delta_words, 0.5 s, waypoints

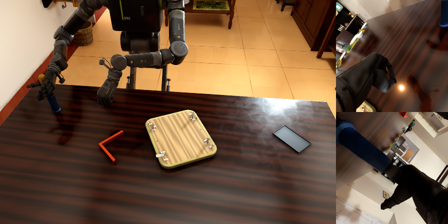R -660 784 985, -72 6 -69, 70 8 -71, 96, tips 15 -12 123, 21 106 124, 4 106 126, -13 106 122, -28 103 103. L -309 843 959, 0 100 0, 58 0 81, 0, tips 18 -41 106, 20 -51 108, 7 -44 68, -10 -42 60, -21 -40 54. Base. Camera 943, -1 68 73, 100 1 0

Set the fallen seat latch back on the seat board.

R right 83 up 8 away 81t500500500i500500500m500500500r500501500l500502499 L right 0t500498500i500503498m500500500r500500500l500500500 B500500500
